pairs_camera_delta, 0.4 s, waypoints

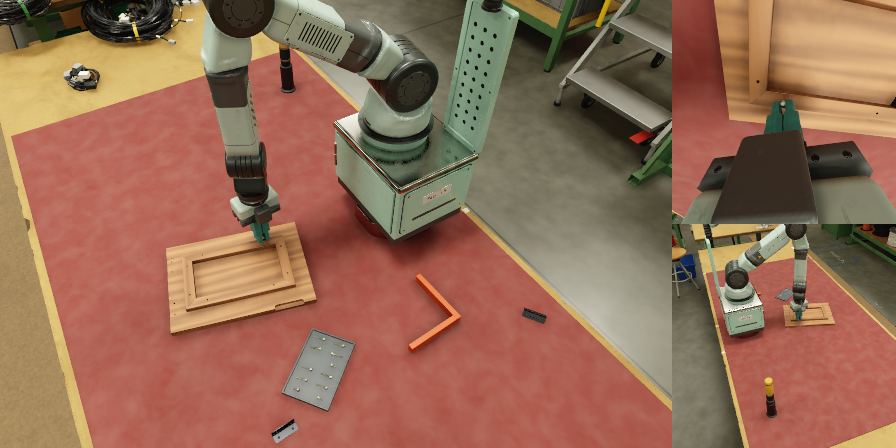R -174 25 1154, 2 69 73, -83 42 -37, 6. Camera 1690, -1 -65 -76

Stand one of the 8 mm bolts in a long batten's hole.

position x=+0 y=+1 z=+1 grip=-6
